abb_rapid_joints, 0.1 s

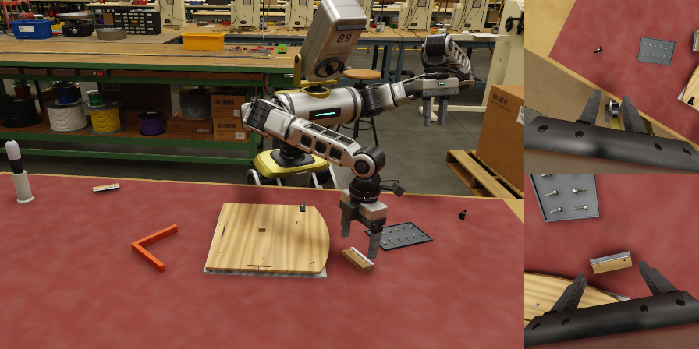R joints 109 19 -121 58 -62 80 117, 578 -170 55, 0 0 -100, 100 7 0, 91. L joints 121 48 -81 106 -69 106 -127, 393 190 257, 20 -4 -98, -17 -99 0, 36. Torso joints 231. Base. Camera 1275 -713 628, -84 35 -42, 39 92 0
T_ROB_R: MoveAbsJ [108.5,18.9,-120.8,57.5,-61.8,80.0,117.3], vmax, fine, tool0;
T_ROB_R: g_MoveTo 90.6;
T_ROB_L: MoveAbsJ [121.3,47.8,-81.3,106.0,-69.0,106.3,-127.0], vmax, fine, tool0;
T_ROB_L: g_MoveTo 35.7;
Set_torso [230.5];
Set_base [0.0,0.0,0.0];

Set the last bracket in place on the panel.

T_ROB_R: MoveAbsJ [108.8,18.6,-120.6,56.7,-61.6,80.8,116.9], vmax, fine, tool0;
Set_base [-0.1,-0.1,0.0];
